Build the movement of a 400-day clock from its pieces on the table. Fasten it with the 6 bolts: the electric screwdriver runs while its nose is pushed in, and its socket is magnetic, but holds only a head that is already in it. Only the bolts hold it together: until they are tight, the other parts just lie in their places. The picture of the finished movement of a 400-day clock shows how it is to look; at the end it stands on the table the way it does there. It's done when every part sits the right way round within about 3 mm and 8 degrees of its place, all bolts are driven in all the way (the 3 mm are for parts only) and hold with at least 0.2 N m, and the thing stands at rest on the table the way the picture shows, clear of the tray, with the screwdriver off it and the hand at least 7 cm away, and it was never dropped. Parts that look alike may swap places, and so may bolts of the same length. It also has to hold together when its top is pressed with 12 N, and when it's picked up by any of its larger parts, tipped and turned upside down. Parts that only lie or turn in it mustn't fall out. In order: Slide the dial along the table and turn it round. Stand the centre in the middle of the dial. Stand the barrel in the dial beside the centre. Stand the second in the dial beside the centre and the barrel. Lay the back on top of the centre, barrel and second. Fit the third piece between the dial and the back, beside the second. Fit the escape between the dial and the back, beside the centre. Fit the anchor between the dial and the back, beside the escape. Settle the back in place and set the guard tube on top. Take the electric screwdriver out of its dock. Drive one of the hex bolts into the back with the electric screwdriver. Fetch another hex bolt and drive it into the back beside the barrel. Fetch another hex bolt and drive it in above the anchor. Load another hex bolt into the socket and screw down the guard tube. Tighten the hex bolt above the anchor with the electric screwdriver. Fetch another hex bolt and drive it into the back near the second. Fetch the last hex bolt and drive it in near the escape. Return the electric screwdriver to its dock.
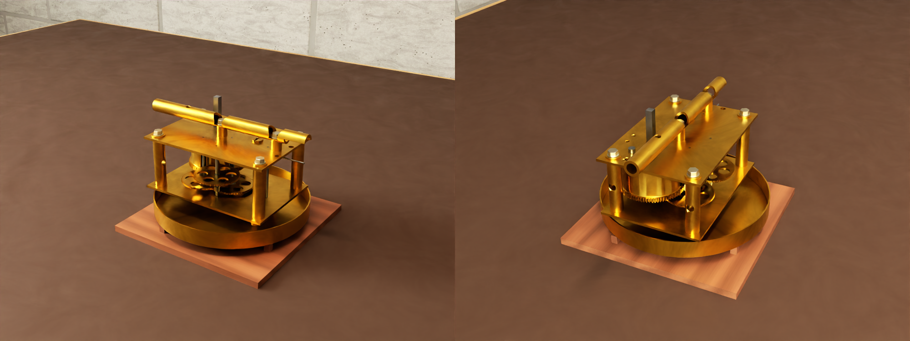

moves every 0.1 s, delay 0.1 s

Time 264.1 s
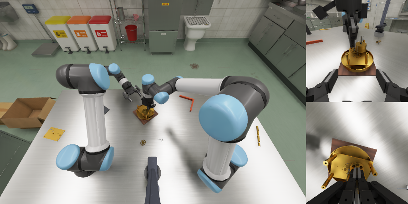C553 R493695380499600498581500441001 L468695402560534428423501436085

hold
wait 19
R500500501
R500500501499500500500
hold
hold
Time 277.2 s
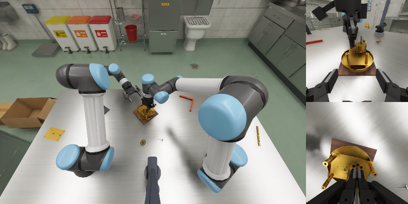C553 R493695380499600497581499441001 L468695402560534428423501436085

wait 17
R500501500
hold
R500502500
hold
hold
hold
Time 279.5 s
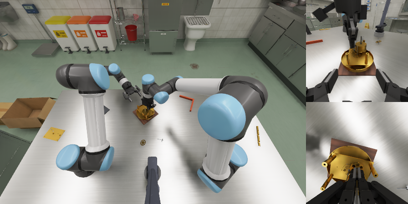C553 R493696380499600497581499441001 L468695402560534428423501436085

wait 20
R501499500501500500500
R501499500502500501500
R501500501
hold
hold
hold
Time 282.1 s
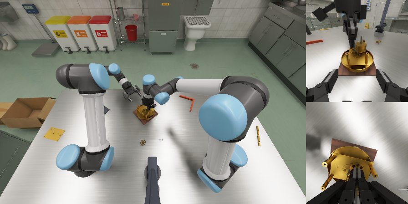C553 R493696380497600498581501441001 L468695402560534428423501436085

hold
hold
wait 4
R500501500500500500514
R500500500500500500505
R500500500
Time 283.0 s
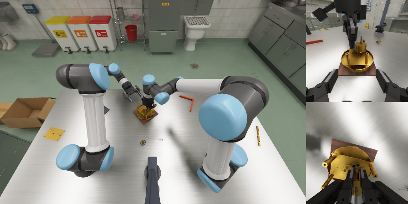C553 R493696380498600498581501441021 L468695402560534428423501436085

hold
hold
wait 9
R500498500
R500490500
R499483500500500499500
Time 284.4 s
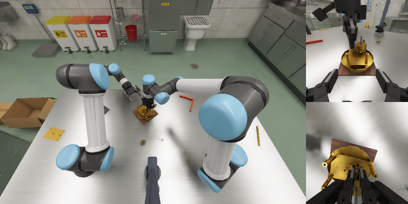C553 R493696380498600499581501441011 L468695402560534428423501436085

R499482500
R499487500
R500494500
hold
hold
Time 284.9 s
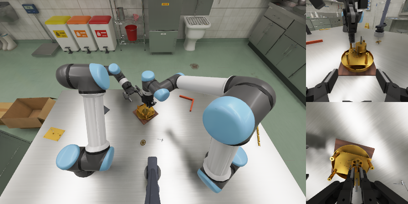C553 R493689380498600499581500441011 L468695402560534428423501436085

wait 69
L500500500500500500460
R501493500499500500500 L493499502502500500460
R502482500496499501540 L482498505505499499460
R506482498488498503540 L468496507508498498500
R511491496478497506540 L456495507511497498500
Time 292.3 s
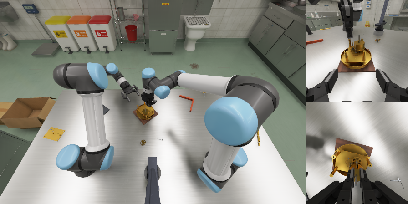C553 R494684380497600494582499442025 L462695403562537430424505435085

R514502497473498509540 L450494507513497498500
R513509498471500512535 L448495506514498499460
R510511500473502515500 L449496504514498500475
R509510504474504517500 L449496502514498501500
R507505510476507518500 L449496499513498502500
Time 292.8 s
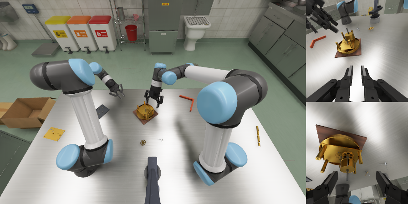C553 R500686379477584450584490446085 L435692407566550445428523435020

R507502515478510519500 L449496497513499502500
R506502522481513520500 L449496496513499502500
R506505528483514520500 L450497494513499503500
R506511528486514518500 L449498492513498505500
R505518524490512514500 L449498490512498505500
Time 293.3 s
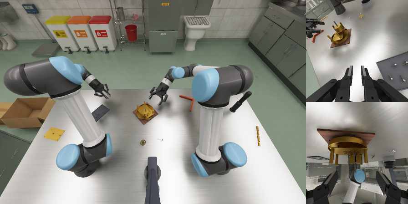C553 R503687388445552435575497434085 L410690405566563459429535439020

R504518518494509509500 L450498487512499506500
R504515512496507506500 L452499484511499507500
R503508507498504504500 L452499481511499508500
L453500479510499508500
L453499477510499508500
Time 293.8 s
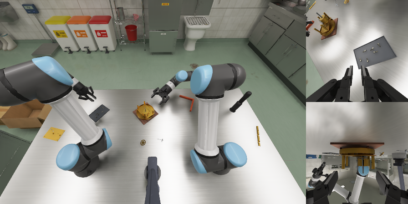C553 R505695396428534440564501423085 L380690396559578479427541445020

L454498475509500509500
L454498473508500510500
L456498471507499511500
L458499468507499511500
L461499467506499512500
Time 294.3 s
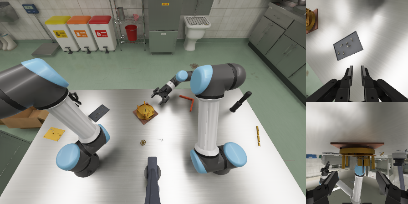C553 R505695396428534440564501423085 L358689384548587492422538450020

L462499466504499512500
L463497465503499512500
L465498461503499513500
L467499459502499513500
L471498457500498513500
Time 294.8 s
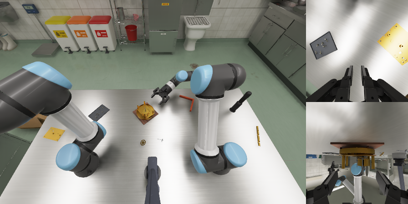C553 R505695396428534440564501423085 L336688362526596503416524451020

L473497455499498514500
L476498455498498513500
L478500454497498513500
L484507464497499510500
L492516480498499506500
